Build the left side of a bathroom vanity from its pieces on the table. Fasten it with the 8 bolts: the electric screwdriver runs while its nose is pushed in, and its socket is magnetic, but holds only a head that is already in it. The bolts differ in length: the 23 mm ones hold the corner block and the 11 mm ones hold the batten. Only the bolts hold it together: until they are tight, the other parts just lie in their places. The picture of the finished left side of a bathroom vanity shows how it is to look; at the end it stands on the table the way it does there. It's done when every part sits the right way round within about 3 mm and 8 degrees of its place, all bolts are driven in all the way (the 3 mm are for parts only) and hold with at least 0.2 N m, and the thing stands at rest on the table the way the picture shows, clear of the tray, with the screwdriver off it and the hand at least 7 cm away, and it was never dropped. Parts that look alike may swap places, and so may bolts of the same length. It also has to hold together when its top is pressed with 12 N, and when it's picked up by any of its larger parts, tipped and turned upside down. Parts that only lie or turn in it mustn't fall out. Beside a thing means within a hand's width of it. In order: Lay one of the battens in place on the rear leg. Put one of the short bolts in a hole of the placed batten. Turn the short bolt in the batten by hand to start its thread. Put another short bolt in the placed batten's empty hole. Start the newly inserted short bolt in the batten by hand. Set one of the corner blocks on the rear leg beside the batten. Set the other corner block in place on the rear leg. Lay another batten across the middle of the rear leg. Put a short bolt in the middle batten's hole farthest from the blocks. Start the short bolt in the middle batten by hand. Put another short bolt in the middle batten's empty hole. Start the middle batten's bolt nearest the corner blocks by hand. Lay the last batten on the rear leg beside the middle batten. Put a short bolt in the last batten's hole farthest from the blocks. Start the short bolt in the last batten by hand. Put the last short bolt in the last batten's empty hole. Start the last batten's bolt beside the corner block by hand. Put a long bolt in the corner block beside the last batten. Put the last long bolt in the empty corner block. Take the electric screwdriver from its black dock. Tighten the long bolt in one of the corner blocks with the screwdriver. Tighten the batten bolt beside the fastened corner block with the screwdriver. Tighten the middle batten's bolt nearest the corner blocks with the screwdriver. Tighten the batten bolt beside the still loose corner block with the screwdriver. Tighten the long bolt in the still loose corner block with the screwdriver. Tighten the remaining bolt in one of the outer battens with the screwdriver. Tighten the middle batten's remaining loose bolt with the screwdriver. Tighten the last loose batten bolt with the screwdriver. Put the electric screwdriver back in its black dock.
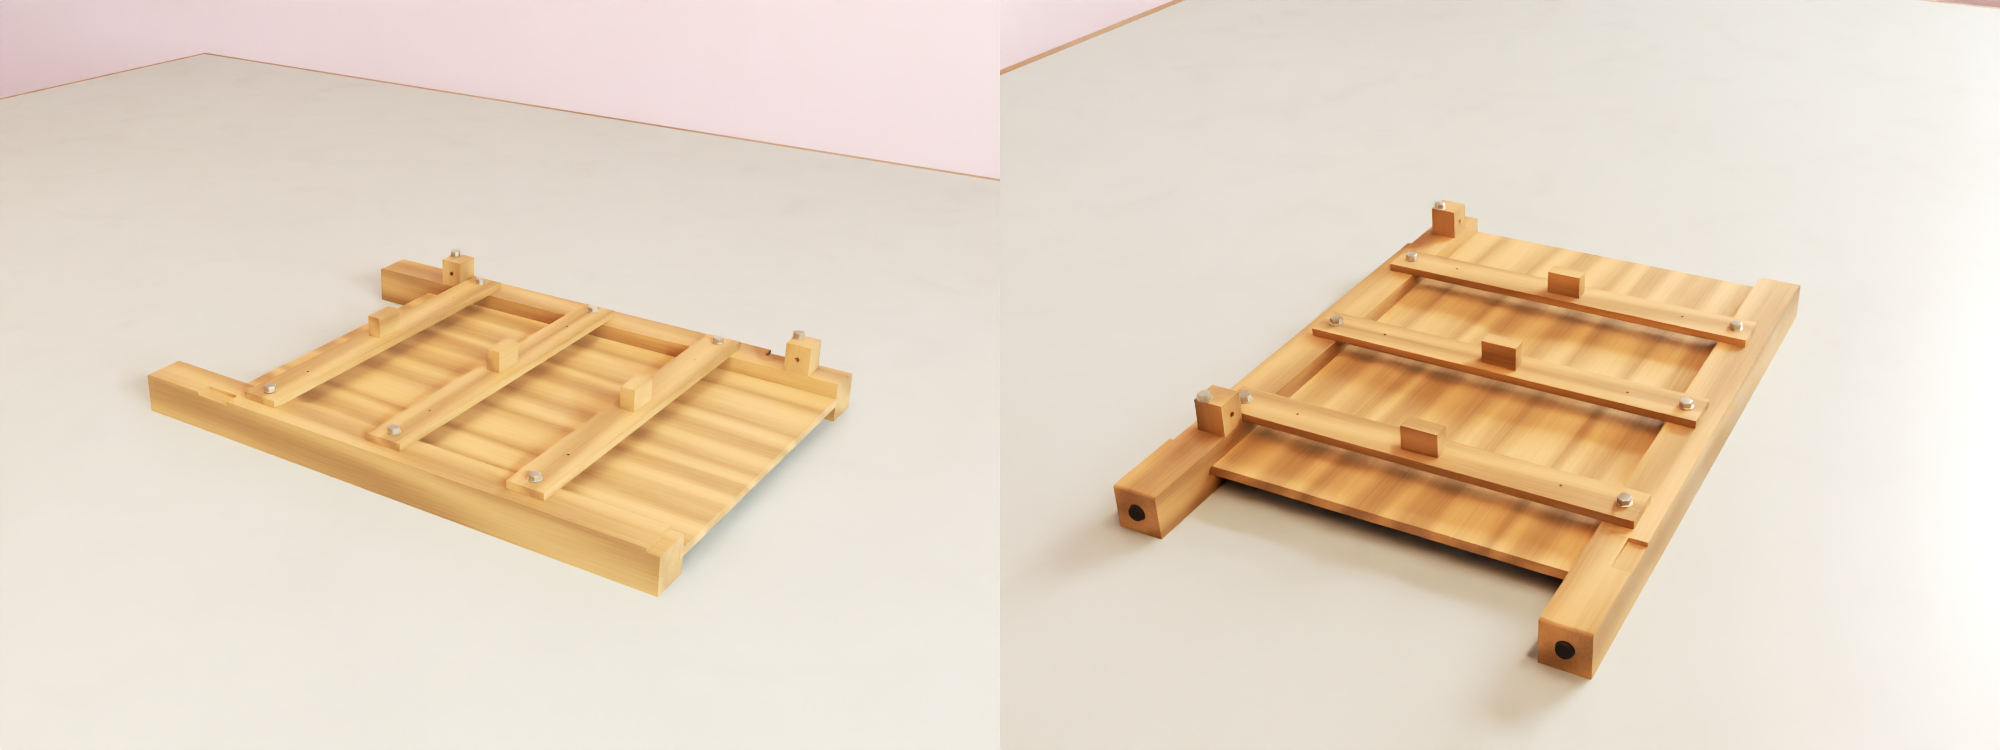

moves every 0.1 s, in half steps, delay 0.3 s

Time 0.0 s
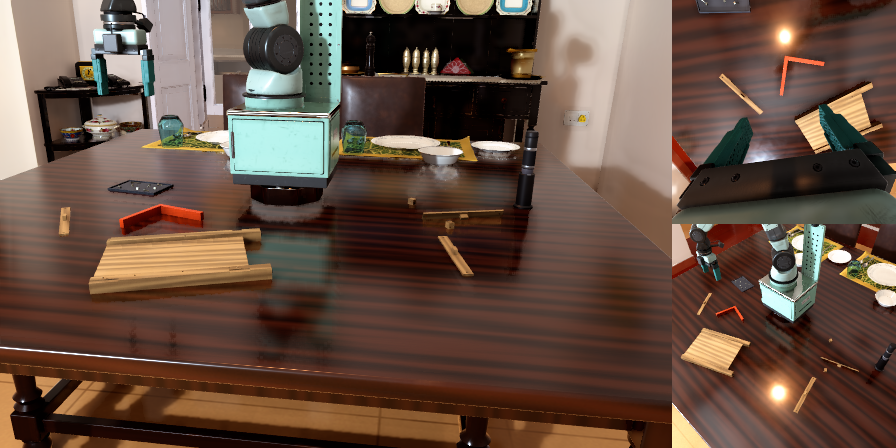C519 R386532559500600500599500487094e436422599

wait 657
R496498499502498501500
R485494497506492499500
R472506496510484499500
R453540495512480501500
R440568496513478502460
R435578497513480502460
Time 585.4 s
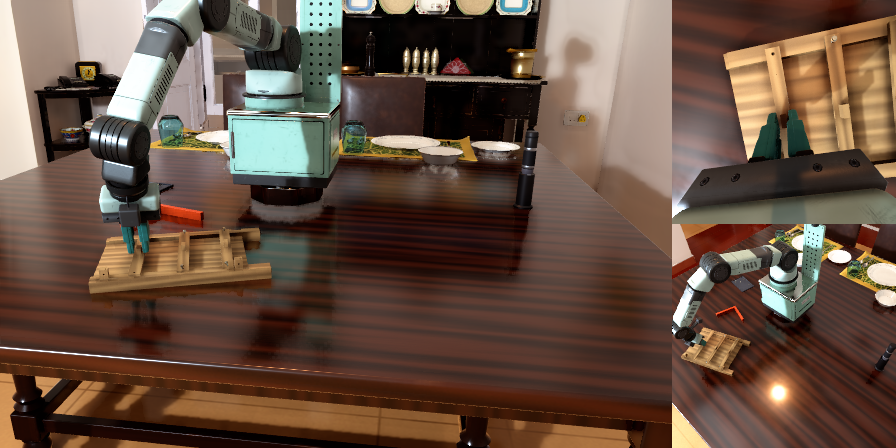C519 R407595496492594534597500523017e433486532

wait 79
R498486503499504502500
R495464511499510504500
R487450530498526511500
R475450555494550520500
R462456578491564528500
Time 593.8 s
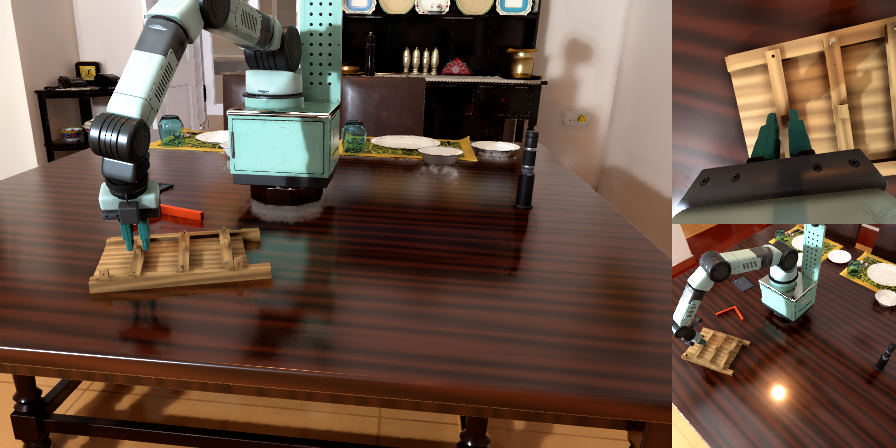C519 R406592497491594534598502520017e433482533

R453462591491566528500
R452468598493560524495
R452472600494554523500
R456478598496550521500
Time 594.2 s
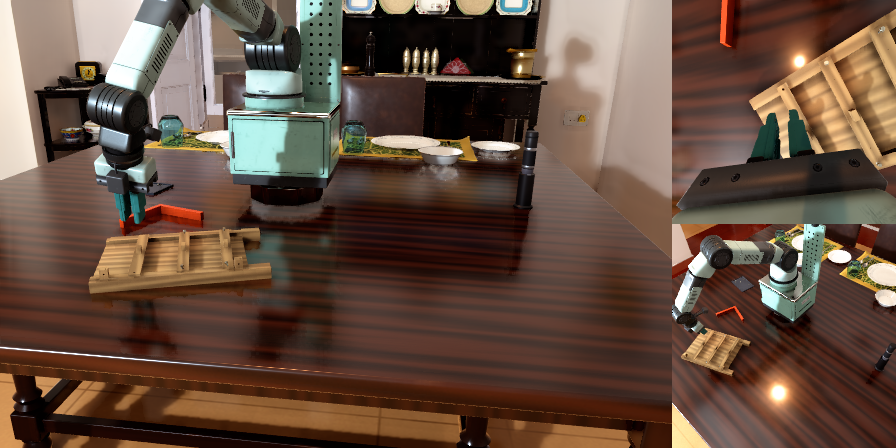C519 R399582512489594532596519478017e435467539

R459482598496548521500
R459488600496546521500
R459492600497542519500
R459494600497542519500
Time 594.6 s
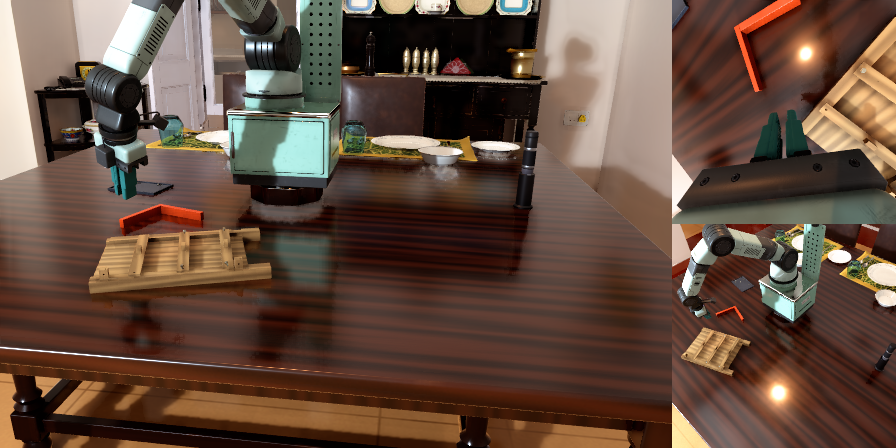C519 R388577536486593533572532439012e435458545

R460498603497542519500
R464500601497540519500
R464500604498540521500
R464500604498542521500
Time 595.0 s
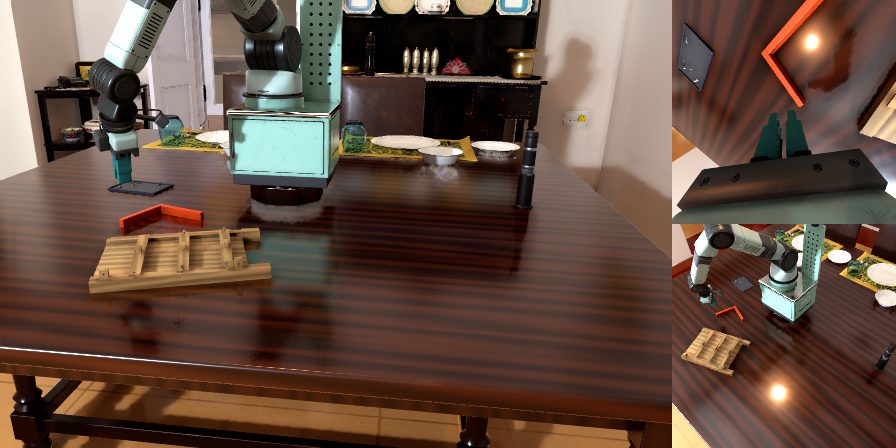C519 R380576555484593534548538421012e433454548

R465500599497542522500
R466502598496542524500
R467508596496542524500
R468512599498542525500
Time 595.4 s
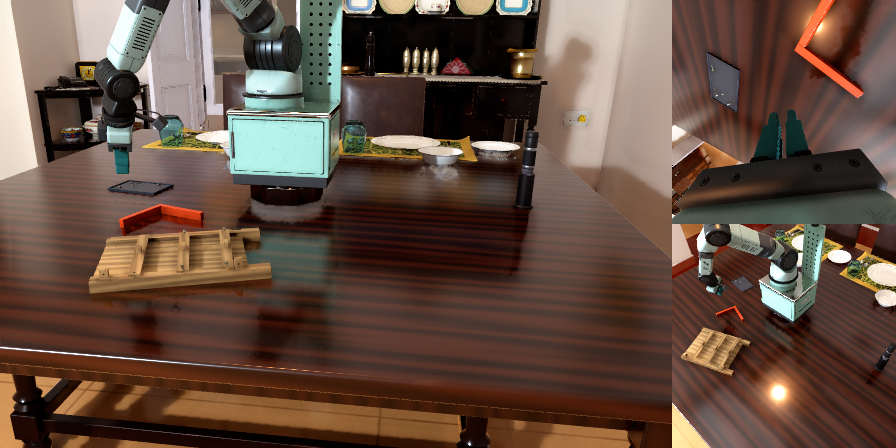C519 R371576580480590538511540409012e427455550

R469512604497544527500
R473514605496546528500
R472518606497550534500
R471524601496554538500
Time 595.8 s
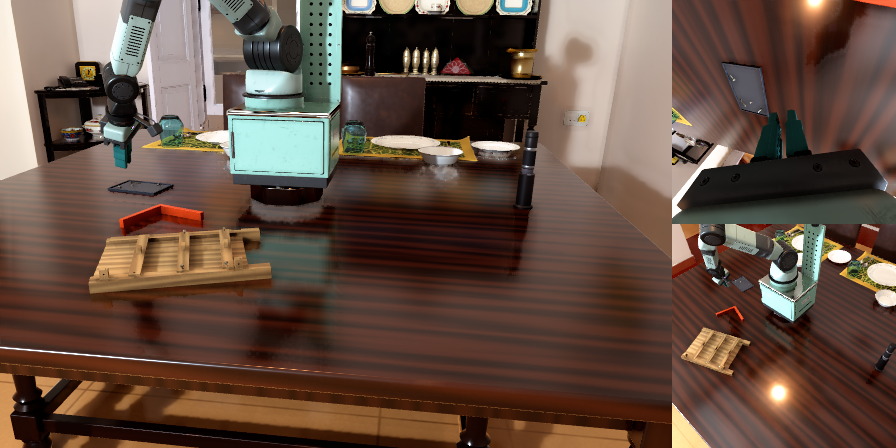C519 R365579599477588542479537410012e417459553

R470530598496558543500
R472540589494558544500
R477550571494552544500
R486552550496540535500
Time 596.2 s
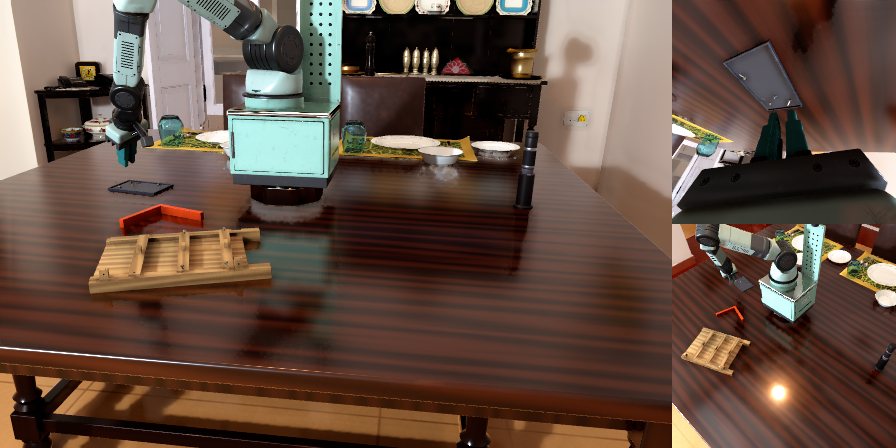C519 R357585624471582550431519430012e404468557

R494546523497520519500
R498532506500506507500
R498514499
R498504499500500500500
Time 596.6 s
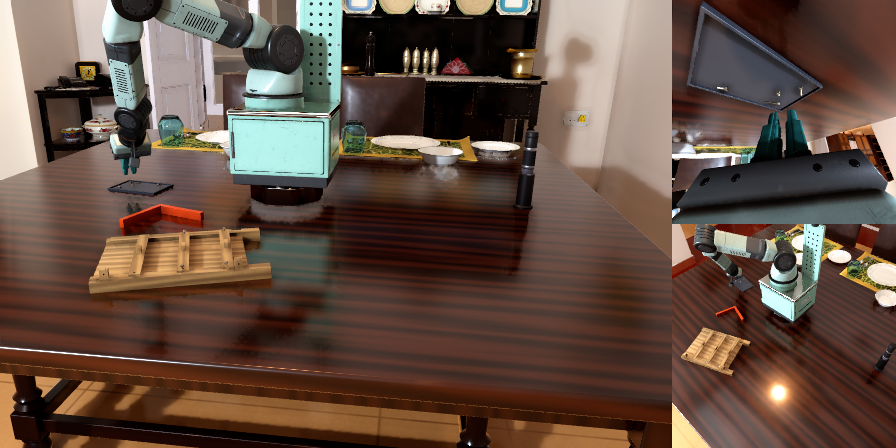C519 R355595633467577555414500449012e393481560

hold
hold
hold
hold
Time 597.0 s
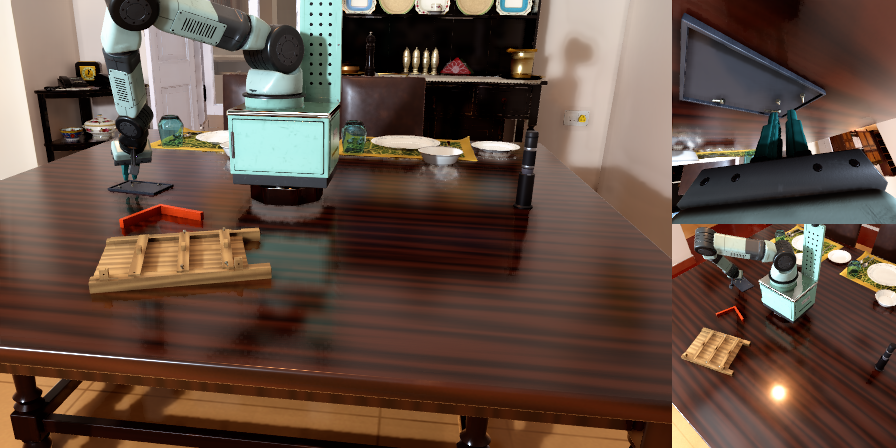C519 R355596633467576555414500449012e393483559

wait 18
R501502498
R503506499
R504508498
R504508498
R504508498
R504508501
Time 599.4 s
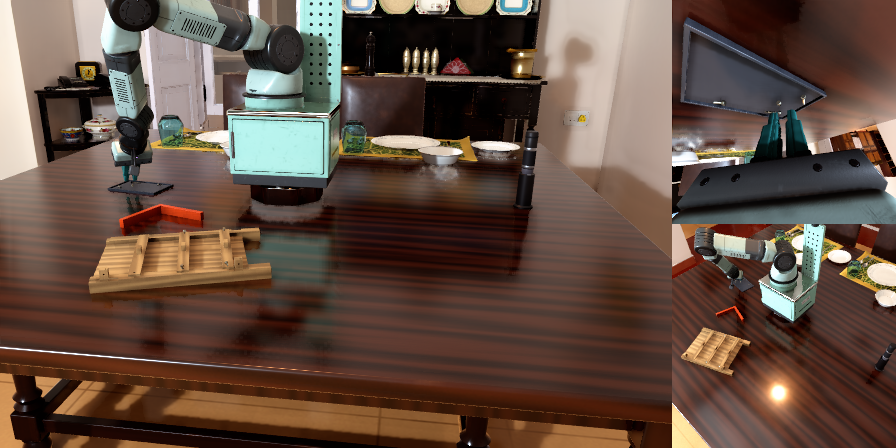C519 R355597632467576555414500449012e392484559

R504508501
R503508499
R500506500
R499504502
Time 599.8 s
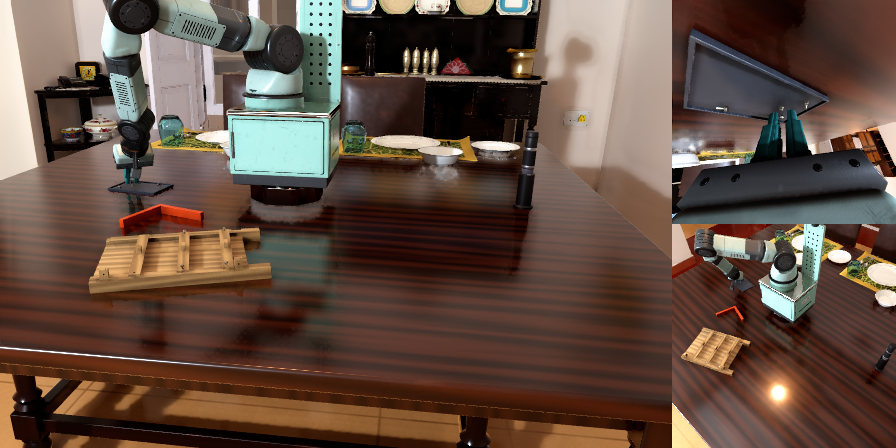C519 R356599632467576555414500449012e392485559

R500504500
R500504500
hold
R500502500
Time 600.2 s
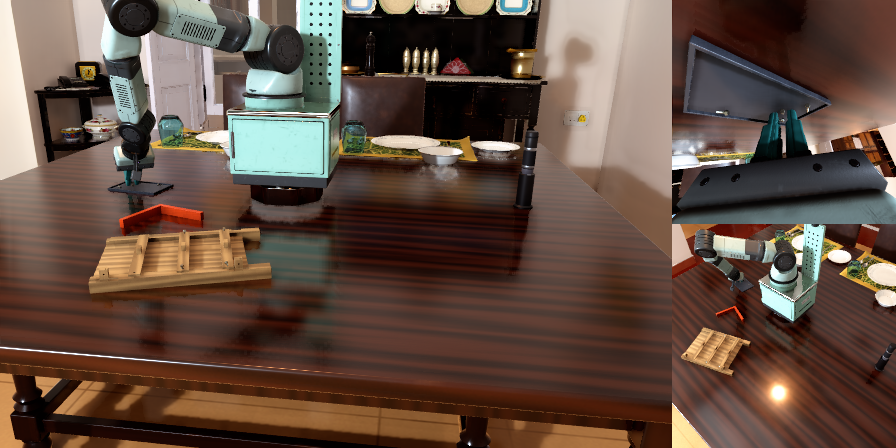C519 R356600632467576555414500449012e392486559

hold
R500502500
R500502500
R500502500
R500502500
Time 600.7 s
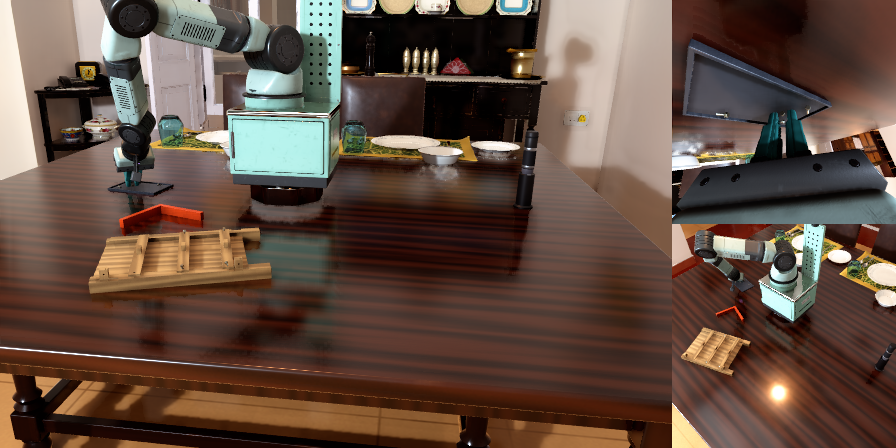C519 R356601632467576555414500449012e392487559

R500502500
R500502500
R500500500
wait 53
R499500502
R498500503
R498502503500500500488
hold
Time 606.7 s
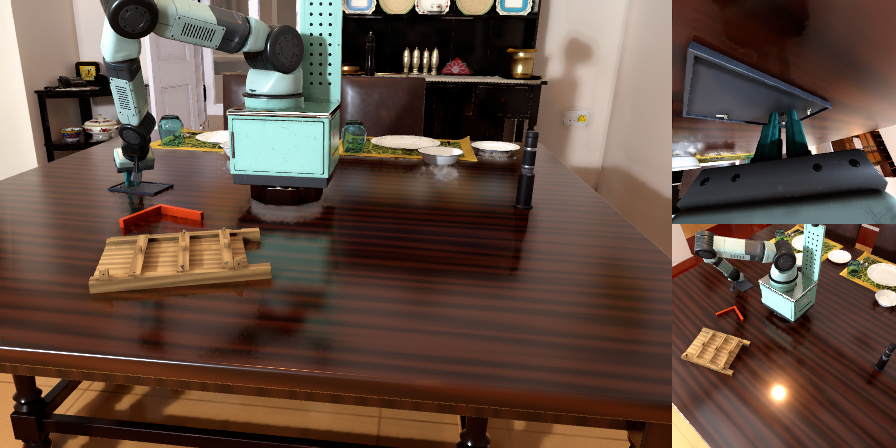C519 R356601632467576555414500449012e391487559

hold
hold
hold
hold
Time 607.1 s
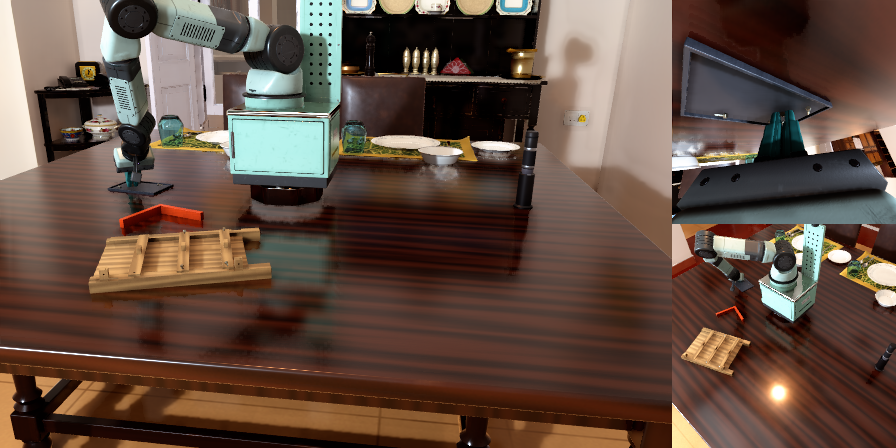C519 R356601633467576555414500449006e391487560

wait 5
R500500500
R501484498499500497500
R506462492499498494500
R515452467493490481500
R522450435488482463500
R526458414486480459500
R529466406487480462500
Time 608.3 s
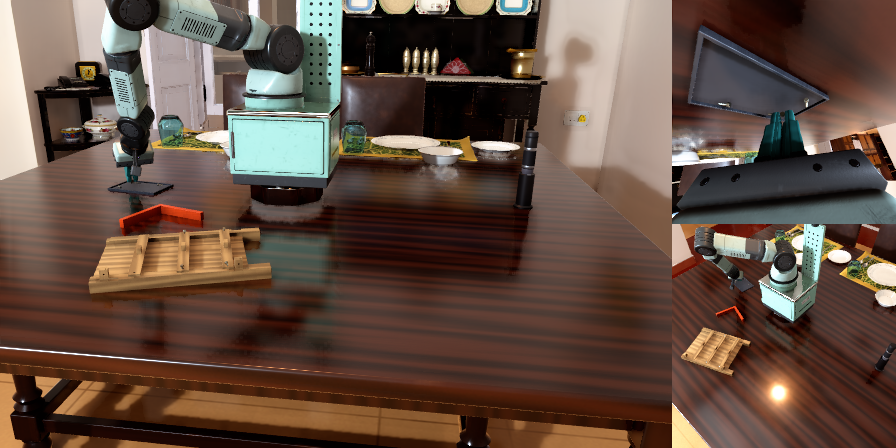C519 R358593628472581551417507444006e394478560

R534474402486480467500
R539480399487482469500
R537484397489484473500
R535484394488484475500
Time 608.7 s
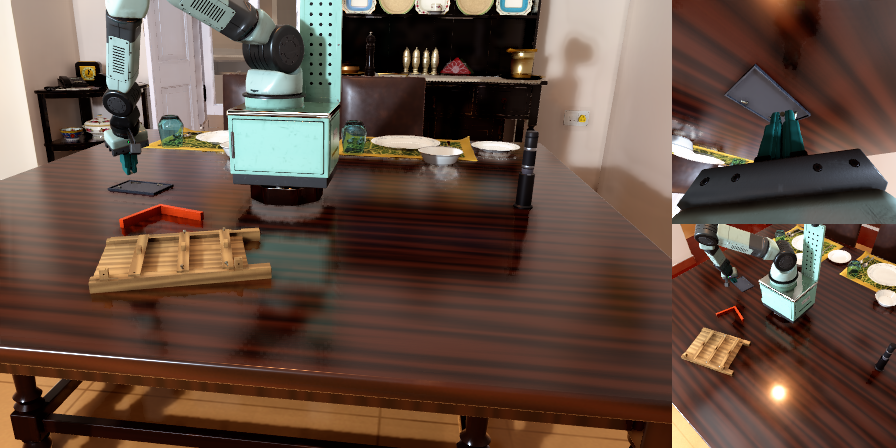C519 R364587610487590541429520433006e405464558

R533486397487484477500
R532492399488484478500
R529494399488484478500
R529496399487482479500
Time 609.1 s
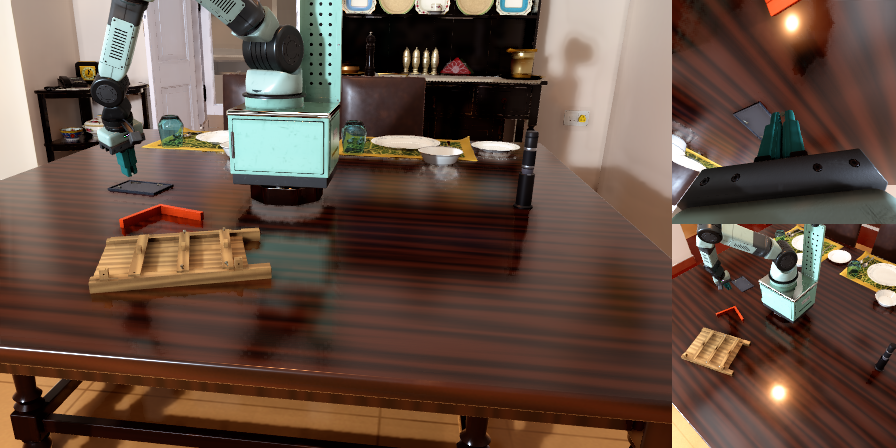C519 R372583588500595532442526423006e413458556

R529500399484482480500
R528502401486484481500
R531504400484484480500
R535504401484482480500
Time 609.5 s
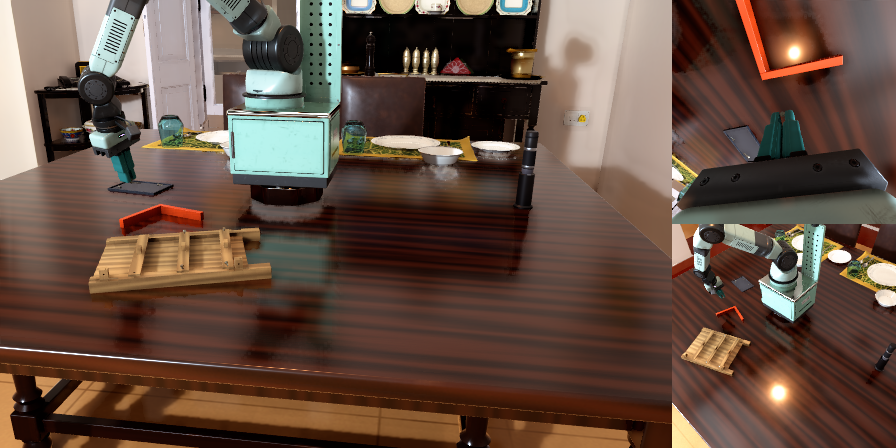C519 R378582566511596525457527414006e416457554

R538506400483480479500
R538510396480478479500
R536516399478478478500
R534522405477476477500
